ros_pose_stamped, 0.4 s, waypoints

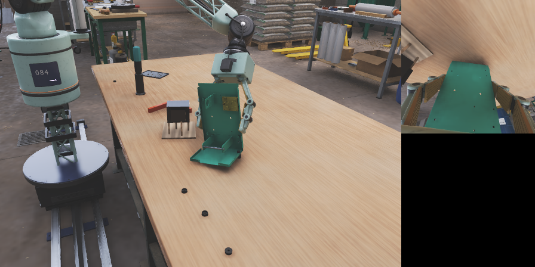R 1024 530 92, 49 -44 -76, 78 61 15, 137. Base. Camera 1834 119 538, -82 34 -46, 39 92 0
pose: {position: {x: 1.0241, y: 0.5303, z: 0.0919}, orientation: {x: 0.433, y: 0.832, z: -0.086, w: 0.337}}
gripper: {position: 0.1372}
base: {forward: 0.0000, left: 0.0000, turn_left: 0.000}

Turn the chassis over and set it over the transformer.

pose: {position: {x: 1.0235, y: 0.5321, z: 0.2446}, orientation: {x: 0.432, y: 0.832, z: -0.085, w: 0.338}}
gripper: {position: 0.1203}
base: {forward: 0.0001, left: 0.0000, turn_left: 0.000}
